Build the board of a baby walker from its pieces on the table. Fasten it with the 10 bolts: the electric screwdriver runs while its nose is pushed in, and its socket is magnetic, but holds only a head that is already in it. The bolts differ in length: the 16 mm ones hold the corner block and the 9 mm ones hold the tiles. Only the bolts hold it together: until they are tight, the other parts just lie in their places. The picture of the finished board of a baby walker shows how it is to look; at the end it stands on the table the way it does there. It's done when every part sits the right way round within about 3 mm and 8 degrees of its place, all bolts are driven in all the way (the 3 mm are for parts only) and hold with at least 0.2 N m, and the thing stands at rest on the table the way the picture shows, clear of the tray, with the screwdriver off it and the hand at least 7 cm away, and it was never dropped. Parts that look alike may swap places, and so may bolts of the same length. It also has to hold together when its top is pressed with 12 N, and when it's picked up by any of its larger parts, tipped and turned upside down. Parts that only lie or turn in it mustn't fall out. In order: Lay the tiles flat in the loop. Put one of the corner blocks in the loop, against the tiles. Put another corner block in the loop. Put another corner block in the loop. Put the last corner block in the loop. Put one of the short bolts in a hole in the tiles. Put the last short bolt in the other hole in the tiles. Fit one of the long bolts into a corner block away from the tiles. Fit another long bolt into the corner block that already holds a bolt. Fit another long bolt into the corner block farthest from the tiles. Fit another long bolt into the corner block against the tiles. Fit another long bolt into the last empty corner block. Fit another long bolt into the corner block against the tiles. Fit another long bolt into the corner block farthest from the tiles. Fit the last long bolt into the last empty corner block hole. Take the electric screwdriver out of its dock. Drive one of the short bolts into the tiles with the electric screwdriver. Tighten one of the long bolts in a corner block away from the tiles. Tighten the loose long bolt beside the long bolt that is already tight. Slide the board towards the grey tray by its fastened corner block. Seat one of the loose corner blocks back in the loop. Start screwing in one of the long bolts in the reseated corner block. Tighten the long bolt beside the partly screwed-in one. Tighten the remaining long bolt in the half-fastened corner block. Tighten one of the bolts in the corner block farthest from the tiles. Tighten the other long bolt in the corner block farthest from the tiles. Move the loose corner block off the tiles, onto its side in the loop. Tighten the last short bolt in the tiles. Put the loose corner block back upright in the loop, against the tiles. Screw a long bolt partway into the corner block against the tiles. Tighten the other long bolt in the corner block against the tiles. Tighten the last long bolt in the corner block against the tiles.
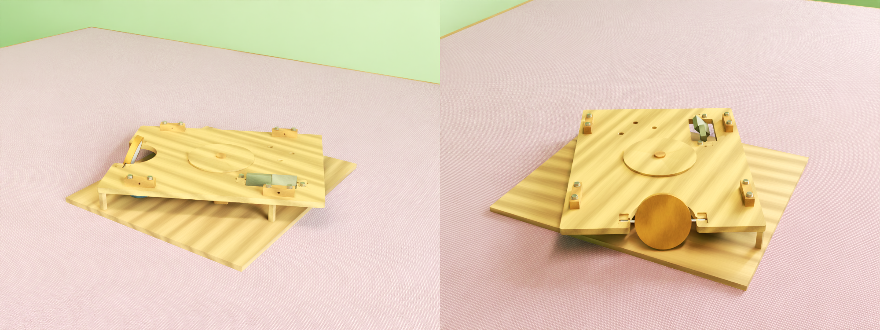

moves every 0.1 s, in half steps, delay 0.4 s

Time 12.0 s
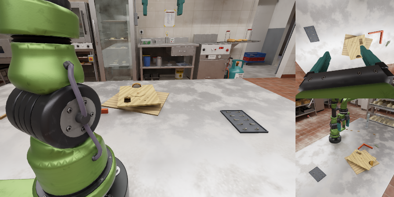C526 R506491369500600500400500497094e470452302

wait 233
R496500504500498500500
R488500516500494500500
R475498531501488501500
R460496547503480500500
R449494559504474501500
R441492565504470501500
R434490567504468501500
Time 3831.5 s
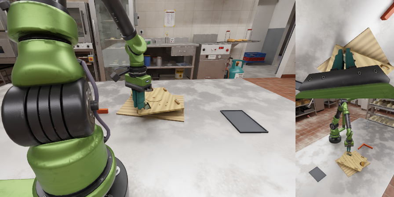C526 R486571368500600500422501562011e458457322

R504500501500422500500
R504500501500424500500
R504500501500424500500
R503500500500422500500
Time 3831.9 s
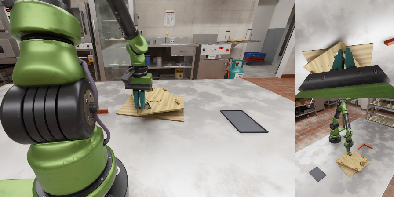C526 R486570368500600500400500510011e462457320

R504500501500422500500
R503500503500422500500
R502500504500422500500
R500502503500422500500
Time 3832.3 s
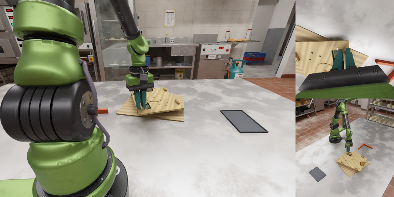C526 R487570368500600500411500455011e465457320

R500500503500424500500
R502500504500424500500
R500498506500422500500
R499500504500422500500e504500501
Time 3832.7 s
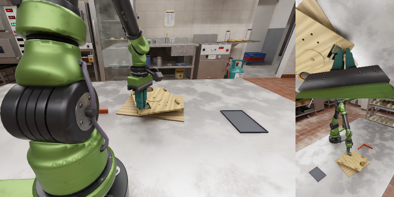C526 R488571369500600500450500413011e468457319

R499500504500422500500
R500500503500426500500
R499500501500438500500
R499500501500456500500
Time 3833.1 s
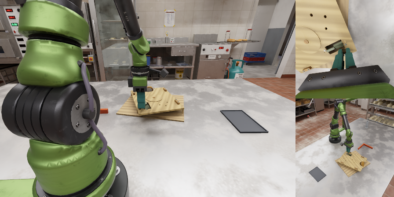C526 R488571370500600500505500400011e470457319

R499500501500476500500
hold
hold
hold
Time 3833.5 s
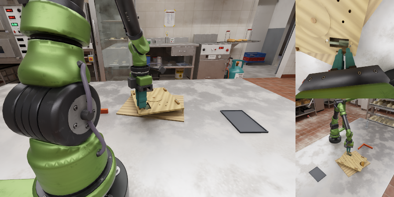C526 R488571370500600500555500416011e472457319

hold
hold
hold
hold
hold
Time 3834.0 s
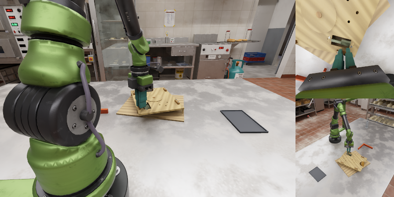C526 R487571371500600500563500423011e472457319

hold
hold
hold
R500500500500500500497
R500500500500500500508
hold
hold
R500500500500500500497
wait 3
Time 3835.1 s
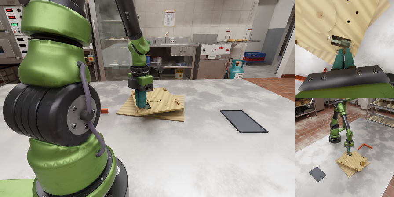C526 R487571371500600500563500422009e472457319

hold
R501500499500510500500
R501500499500524500500
R503500497500544500500
R503500497500564500500
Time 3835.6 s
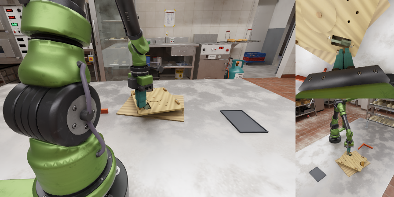C526 R487570371500600500563500422006e472457319

R503500497499576499500
R501502496499578499500
R501502496500578500500
R501502496500578500500
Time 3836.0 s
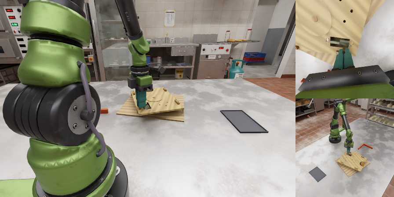C526 R488571370500600500548500413006e472457319

R500502497501576499500
R499502499501576499500
R499502499500578500500
R499502499500578500500
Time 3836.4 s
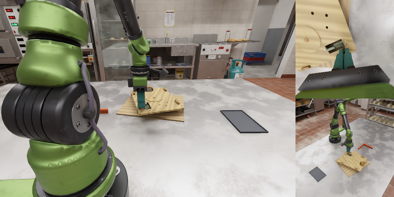C526 R488571370500600500494500400006e470457319

R497502500500578500500
R497502500501578499500
R497502500501578499500
R497502500500578500500e480502507
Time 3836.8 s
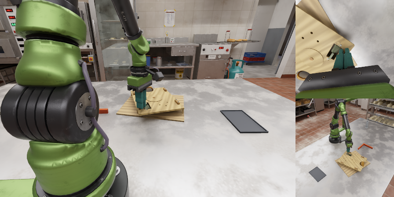C526 R487571369500600500441500419006e467456319

R497502500500578500500
R496500502501576499500
R496500502501576499500
R496500502500578500500
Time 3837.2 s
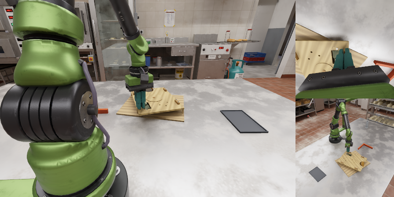C526 R487571368500600500407500464006e465456320

R497500503500578500500
R497500503500578500500
R499500501500578500500
R499498501501578499500
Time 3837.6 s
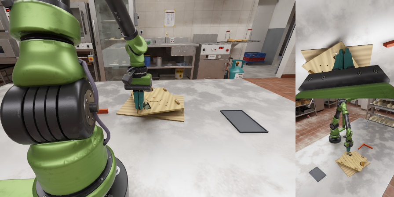C526 R486571368500600500402501520006e461457320

R500500503501578499500
R499500504500578500500
R499500504500576500500e474510511
R500500506500576500500
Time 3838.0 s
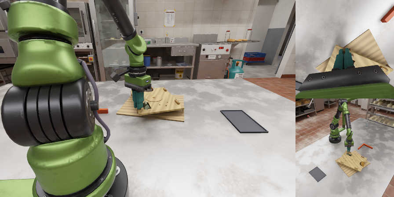C526 R485571368500600499429500570006e458458322

R500500506500568500500
R502500504501552499505
R500498503501532499500
R501498501
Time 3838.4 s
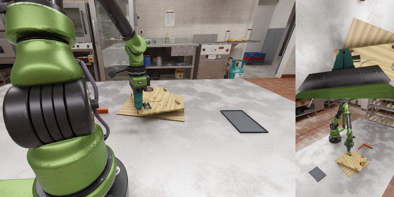C526 R485571369500600499479501598006e453459323

hold
hold
R499500499500490500500
R499500499500474500500
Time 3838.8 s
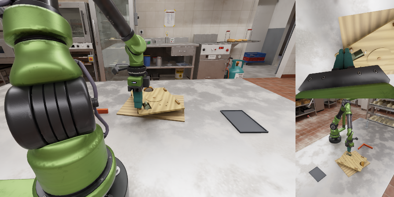C526 R485571370500600500518500598006e450460325

R500500497500454500500
R501500496500436500500
R500500494500426500500
R500502494500422500500
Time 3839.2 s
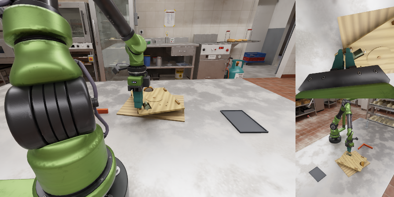C526 R485570370500600500516500599011e450460325

R501502496500422500500
R503500497500422500500
R504500498500422500500
R504500498499422499500
